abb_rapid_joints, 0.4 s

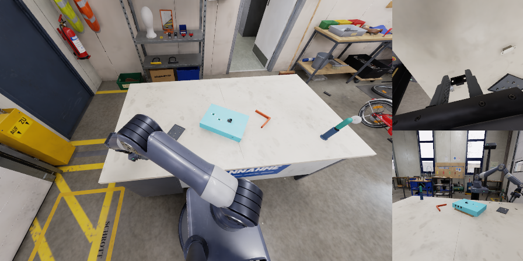R joints -58 71 55 -16 72 146, 392 415 59, 6 -38 -92, 99 15 1, 32. Torso joints 545. Base. Head -6 54. Camera 14 148 801, 59 -6 -81, -10 -99 0
MoveAbsJ [-57.5,70.9,54.9,-15.6,71.5,146.2], vmax, fine, tool0;
g_MoveTo 32.3;
Set_torso [544.8];
Set_base [0.0,0.0,0.0];
Set_head [-5.9,53.9];

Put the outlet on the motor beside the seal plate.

MoveAbsJ [-55.9,65.5,64.4,-28.5,70.2,127.4], vmax, fine, tool0;
g_MoveTo 26.5;
Set_base [0.1,-0.2,0.0];
